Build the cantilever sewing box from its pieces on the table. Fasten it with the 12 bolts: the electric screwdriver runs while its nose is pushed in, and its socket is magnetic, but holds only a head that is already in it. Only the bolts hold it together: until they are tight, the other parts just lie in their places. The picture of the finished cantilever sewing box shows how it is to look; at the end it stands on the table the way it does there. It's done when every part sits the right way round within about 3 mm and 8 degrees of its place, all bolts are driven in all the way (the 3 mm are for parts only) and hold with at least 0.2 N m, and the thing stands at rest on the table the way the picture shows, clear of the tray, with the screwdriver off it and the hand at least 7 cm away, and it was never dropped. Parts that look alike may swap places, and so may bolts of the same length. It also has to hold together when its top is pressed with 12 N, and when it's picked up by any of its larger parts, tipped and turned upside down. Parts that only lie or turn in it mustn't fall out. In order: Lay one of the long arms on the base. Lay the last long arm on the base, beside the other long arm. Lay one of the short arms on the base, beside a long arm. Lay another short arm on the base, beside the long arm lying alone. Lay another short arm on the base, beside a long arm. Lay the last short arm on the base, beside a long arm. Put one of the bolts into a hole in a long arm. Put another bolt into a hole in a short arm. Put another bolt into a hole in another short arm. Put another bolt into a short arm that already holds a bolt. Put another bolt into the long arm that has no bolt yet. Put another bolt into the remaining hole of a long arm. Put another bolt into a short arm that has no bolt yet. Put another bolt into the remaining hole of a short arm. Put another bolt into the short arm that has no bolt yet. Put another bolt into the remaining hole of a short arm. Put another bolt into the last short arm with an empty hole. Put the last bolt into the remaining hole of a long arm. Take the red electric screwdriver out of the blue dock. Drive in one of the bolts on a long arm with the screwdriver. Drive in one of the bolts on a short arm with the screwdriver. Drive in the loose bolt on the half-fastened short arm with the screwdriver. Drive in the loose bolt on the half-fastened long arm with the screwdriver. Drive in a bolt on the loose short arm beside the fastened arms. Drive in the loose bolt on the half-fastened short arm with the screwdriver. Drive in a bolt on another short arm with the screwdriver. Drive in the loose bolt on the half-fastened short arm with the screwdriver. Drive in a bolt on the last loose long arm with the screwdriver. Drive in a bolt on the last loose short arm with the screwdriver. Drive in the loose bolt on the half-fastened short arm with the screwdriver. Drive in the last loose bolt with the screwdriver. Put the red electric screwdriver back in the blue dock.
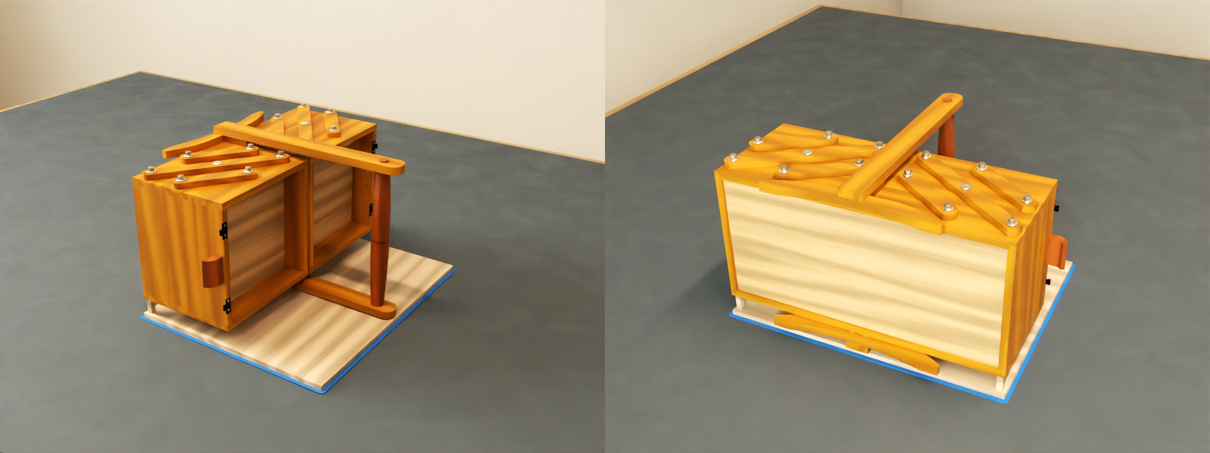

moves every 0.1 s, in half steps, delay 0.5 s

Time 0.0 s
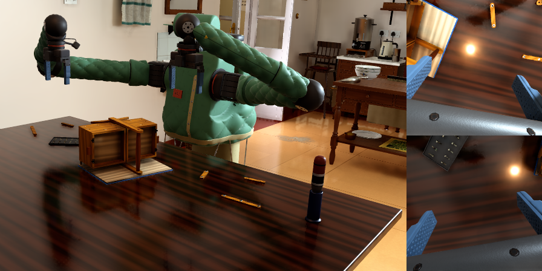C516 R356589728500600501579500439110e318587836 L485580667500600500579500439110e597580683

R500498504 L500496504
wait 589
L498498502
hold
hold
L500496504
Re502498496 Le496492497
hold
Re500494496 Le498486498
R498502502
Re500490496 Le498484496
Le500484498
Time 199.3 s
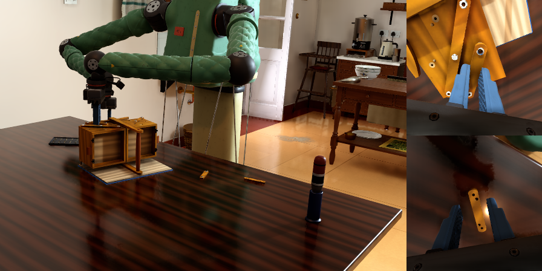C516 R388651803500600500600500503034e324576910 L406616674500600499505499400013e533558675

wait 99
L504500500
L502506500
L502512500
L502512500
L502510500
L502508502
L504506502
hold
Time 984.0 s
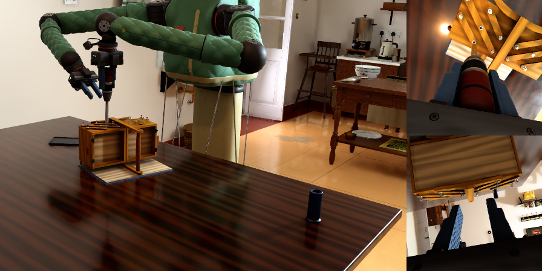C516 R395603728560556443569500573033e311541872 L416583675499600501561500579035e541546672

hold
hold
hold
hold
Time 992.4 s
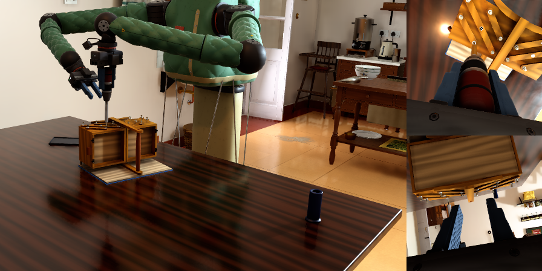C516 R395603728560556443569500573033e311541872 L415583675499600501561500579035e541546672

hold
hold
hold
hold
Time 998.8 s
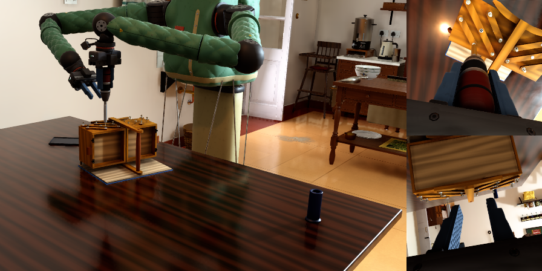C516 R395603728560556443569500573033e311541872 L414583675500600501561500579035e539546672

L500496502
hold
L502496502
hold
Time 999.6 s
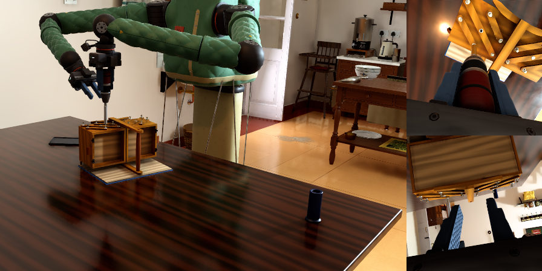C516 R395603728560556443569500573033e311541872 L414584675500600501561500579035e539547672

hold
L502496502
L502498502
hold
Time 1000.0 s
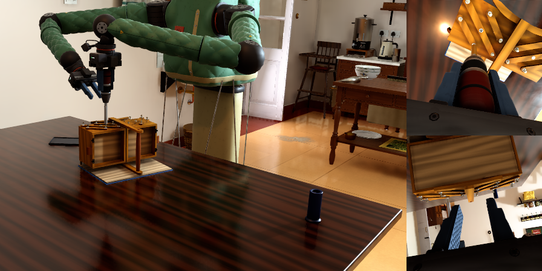C516 R395603728560556443569500573033e311541872 L414585675499600501561500579035e540547672

hold
hold
hold
hold
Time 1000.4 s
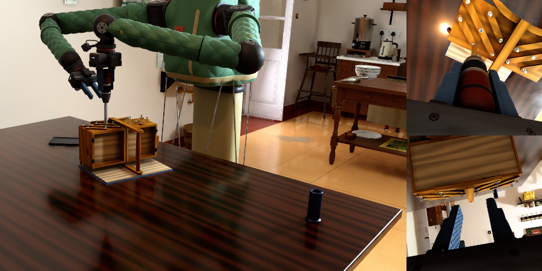C516 R395603728560556443569500573033e311541872 L414585675499600501561500579035e540547672

hold
hold
hold
hold
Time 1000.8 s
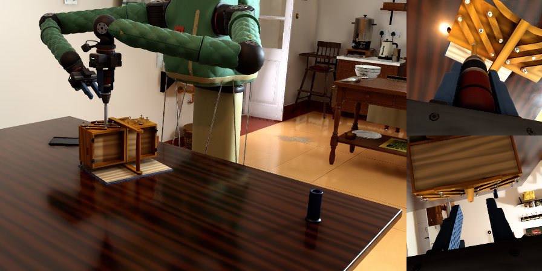C516 R395603728560556443569500573033e311541872 L414585675500600501561500579035e540547672

L502498502
L502500502
L502502502
L502500500
L502500500
hold
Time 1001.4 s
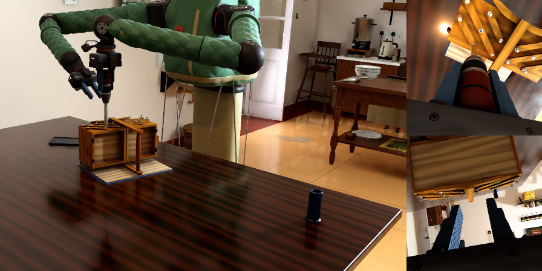C516 R395603728560556443569500573033e311541872 L414585675500600501561500579035e540547672

L502498502
hold
L502498502
L502500502
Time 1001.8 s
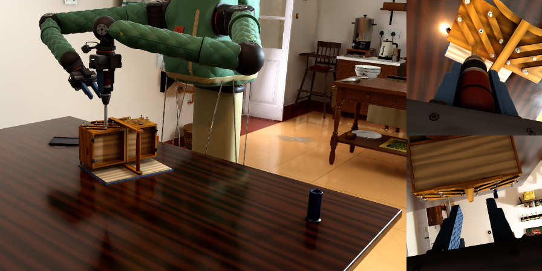C516 R395603728560556443569500573033e311541872 L414586675500600501561500579035e540548672

hold
L502502502
hold
hold
L502500502500500500500
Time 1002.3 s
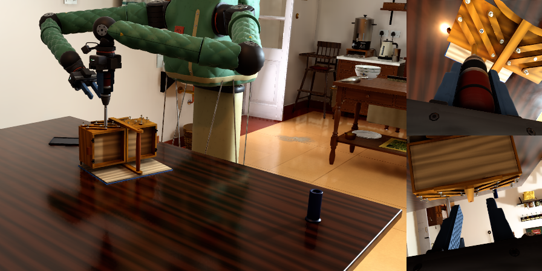C516 R395603728560556443569500573033e311541872 L414587675499600500561500579035e540548672

hold
hold
hold
hold
hold
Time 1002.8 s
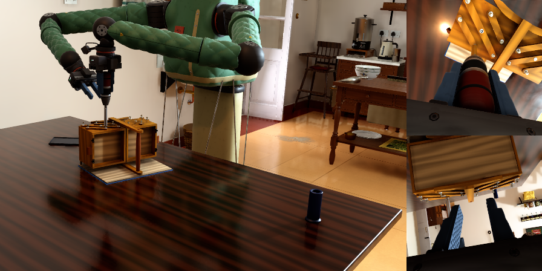C516 R395603728560556443569500573033e311541872 L414587675500600500561500579035e540548673

hold
hold
hold
hold
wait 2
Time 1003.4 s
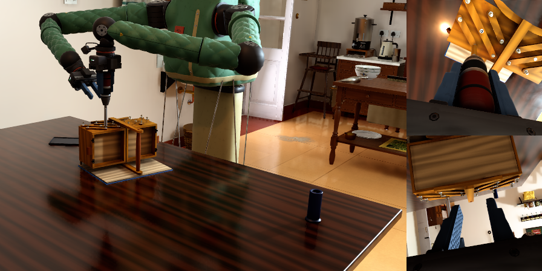C516 R395603728560556443569500573033e311541872 L414587675500600500561500579035e539548672

hold
hold
hold
hold
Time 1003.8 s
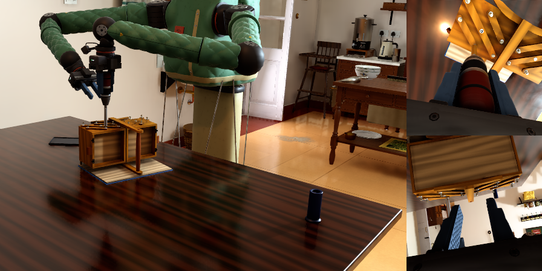C516 R395603728560556443569500573033e311541872 L414587675500600500561500579035e539548672

hold
hold
hold
hold
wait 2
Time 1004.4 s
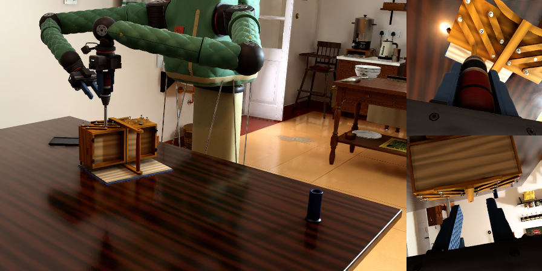C516 R395603728560556443569500573033e311541872 L414587675500600500561500579035e539548672

hold
hold
hold
hold
hold
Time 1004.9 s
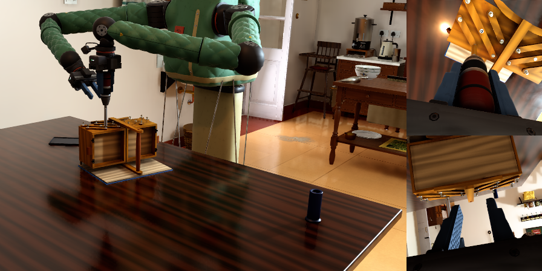C516 R395603728560556443569500573033e311541872 L414587675500600500561500579035e539548672

hold
hold
hold
hold
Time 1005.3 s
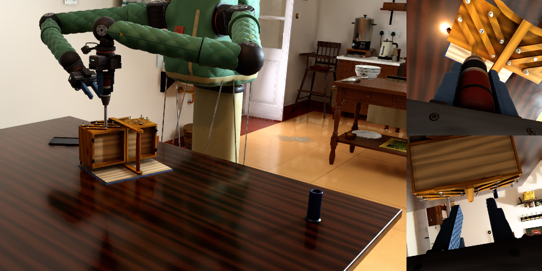C516 R395603728560556443569500573033e311541872 L414587675500600500561500579035e539548672

hold
hold
hold
hold
hold
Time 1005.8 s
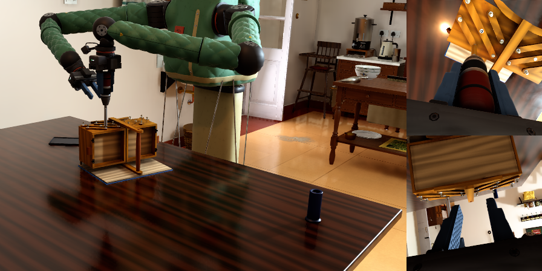C516 R395603728560556443569500573033e311541872 L414587675500600500561500579035e539548672

hold
hold
hold
hold
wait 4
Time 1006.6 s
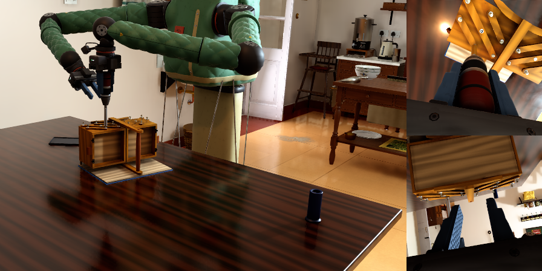C516 R395603728560556443569500573033e311541872 L414587675500600500561500579035e539548672

hold
hold
hold
hold
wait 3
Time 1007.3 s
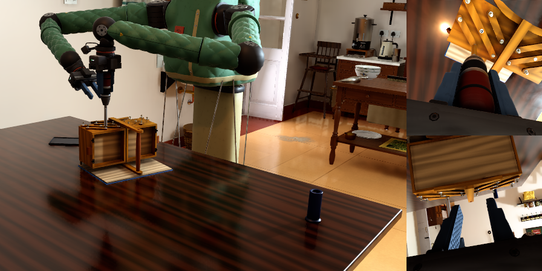C516 R395603728560556443569500573033e311541872 L414587675500600500561500579035e539548672

hold
hold
hold
hold
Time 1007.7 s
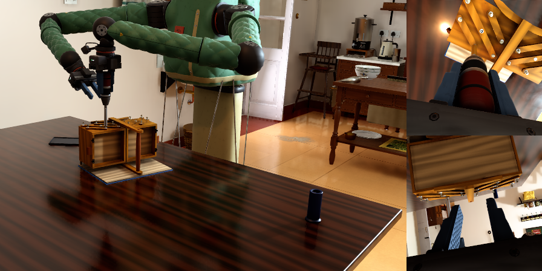C516 R395603728560556443569500573033e311541872 L414587675500600500561500579035e539548672

hold
hold
hold
hold
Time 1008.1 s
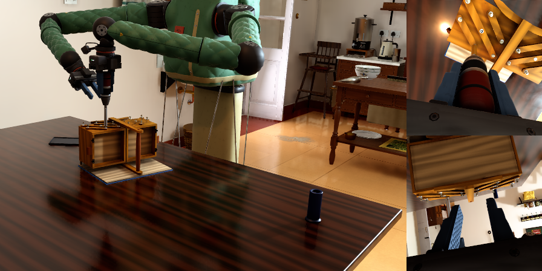C516 R395603728560556443569500573033e311541872 L414587675500600500561500579035e539548672

hold
hold
hold
hold
hold
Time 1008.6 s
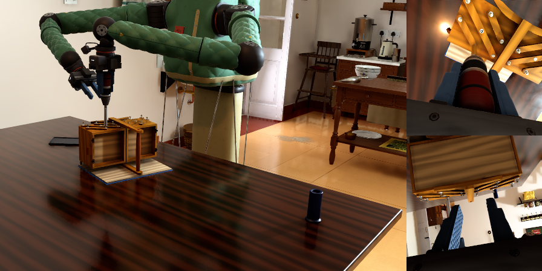C516 R395603728560556443569500573033e311541872 L414587675500600500561500579035e539548672

hold
hold
hold
hold
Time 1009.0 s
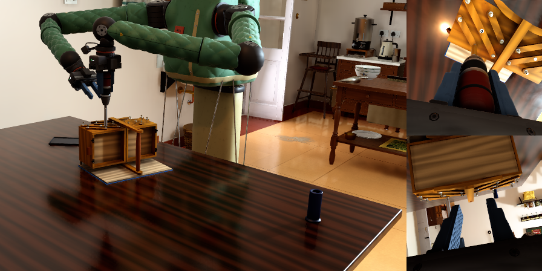C516 R395603728560556443569500573033e311541872 L414587675500600500561500579035e539548672

hold
hold
hold
hold
